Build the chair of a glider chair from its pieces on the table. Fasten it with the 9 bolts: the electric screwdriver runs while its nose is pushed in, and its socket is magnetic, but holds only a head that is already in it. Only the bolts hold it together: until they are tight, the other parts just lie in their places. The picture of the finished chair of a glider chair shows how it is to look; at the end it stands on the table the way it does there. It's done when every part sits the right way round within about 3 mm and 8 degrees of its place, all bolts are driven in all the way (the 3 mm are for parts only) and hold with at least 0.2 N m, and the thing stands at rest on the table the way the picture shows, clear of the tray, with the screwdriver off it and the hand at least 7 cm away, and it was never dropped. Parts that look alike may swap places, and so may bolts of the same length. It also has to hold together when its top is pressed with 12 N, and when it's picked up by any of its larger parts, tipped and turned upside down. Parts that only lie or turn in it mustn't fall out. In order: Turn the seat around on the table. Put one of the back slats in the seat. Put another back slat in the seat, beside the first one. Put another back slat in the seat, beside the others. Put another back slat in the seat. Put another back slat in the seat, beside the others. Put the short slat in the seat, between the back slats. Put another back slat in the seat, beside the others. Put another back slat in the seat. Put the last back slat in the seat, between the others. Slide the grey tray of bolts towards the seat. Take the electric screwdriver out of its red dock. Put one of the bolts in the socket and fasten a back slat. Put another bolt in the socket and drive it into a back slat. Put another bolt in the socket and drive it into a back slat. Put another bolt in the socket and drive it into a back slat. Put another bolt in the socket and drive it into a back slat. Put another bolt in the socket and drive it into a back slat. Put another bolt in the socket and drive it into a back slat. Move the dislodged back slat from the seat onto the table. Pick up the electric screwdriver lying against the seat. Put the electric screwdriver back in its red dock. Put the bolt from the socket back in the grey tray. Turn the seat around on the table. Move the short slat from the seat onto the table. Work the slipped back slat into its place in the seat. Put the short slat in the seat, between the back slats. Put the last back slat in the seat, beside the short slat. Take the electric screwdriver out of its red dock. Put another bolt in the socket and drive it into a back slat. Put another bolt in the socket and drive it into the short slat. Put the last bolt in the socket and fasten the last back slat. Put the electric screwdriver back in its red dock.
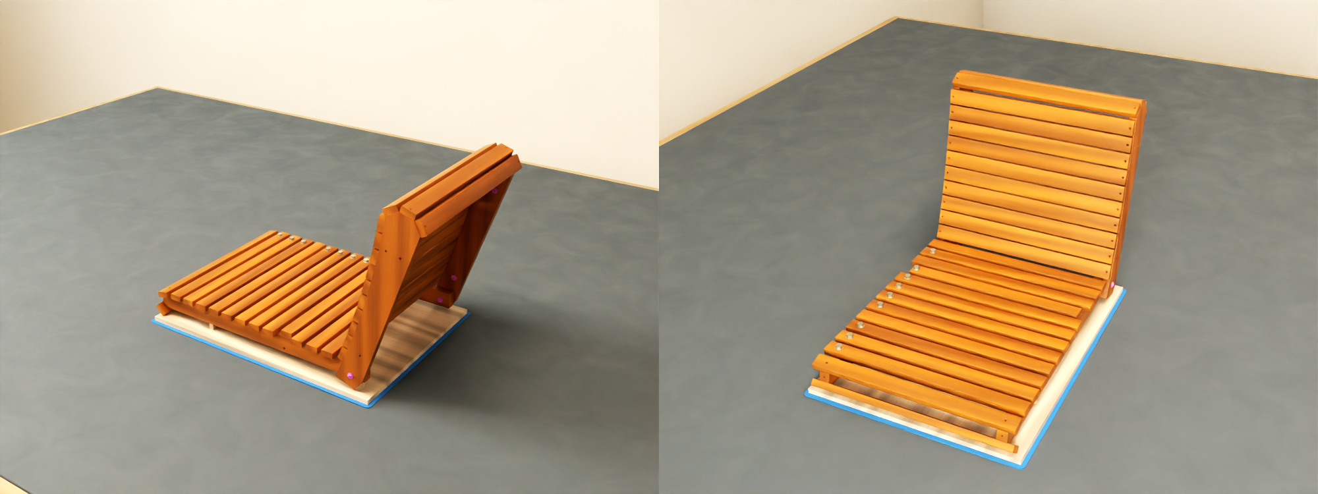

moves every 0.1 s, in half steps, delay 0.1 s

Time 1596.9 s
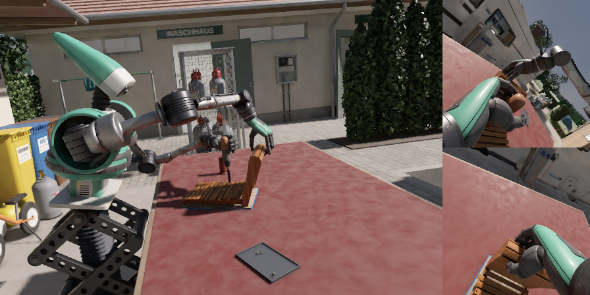C513 R535575546481597516594523476037t515519624i521573626m504567626r487570622l472590609e470521475 L500568556490500400401505510044t515483625i521424625m504423625r488423622l473421609e400596618

Rt502531491i500483496m500493497r500495499l501499500
Rt504544482i499476492m500489494r500493498l501498501
hold
Rt505542481i499476492m500488495r501493498l500498500
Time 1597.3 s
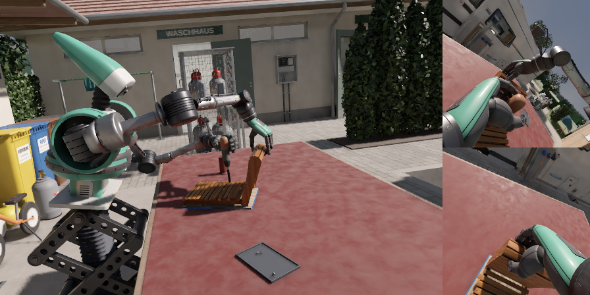C513 R535576546480597516594524476028t515523624i521570625m504564625r487568622l472588609e470521475 L499568556490500400401506510044t515483625i521424625m504423625r488423622l473421609e400596618

R504494498499500497500t505539483i500478493m501491497r501494499l501499500
hold
R506492499t505538483i500480494m501492498r500495499l500499500
R506492499t505539481i500479493m500492498
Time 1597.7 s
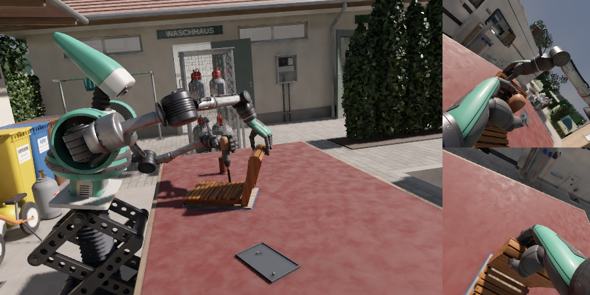C513 R534576546479596516594524476018t515529623i521565623m504559622r488563621l473587610e470521475 L499568556490500400401506510044t515483625i521424625m504423625r488423622l473421609e400596618

Rt505540481i499477493m500491497r500496499
Rt505541480i499478493l500499500
hold
Rt505543479i499476491m500490496r500497499
